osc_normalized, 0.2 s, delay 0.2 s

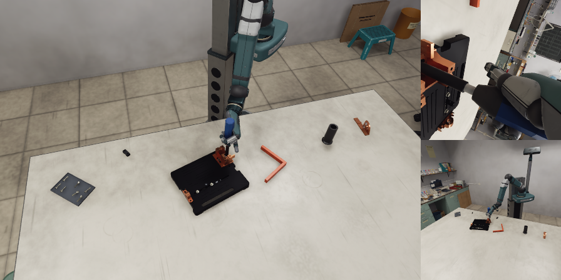R 226 -622 143, -34 -83 -43, 93 -38 -1, 0, tips 66 96 79, 21 35 83, 5 31 73. Base. Camera 612 -1255 1047, -36 54 -76, 83 56 0

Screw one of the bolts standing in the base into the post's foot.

[-0.004, -0.004, -0.014, 0.000, 0.000, 0.000, 1.00, 0.000, 0.000, 0.000, 0.000, 0.000, 0.000, 0.000, 0.000, 0.000, 0.000, 0.000, 0.000]
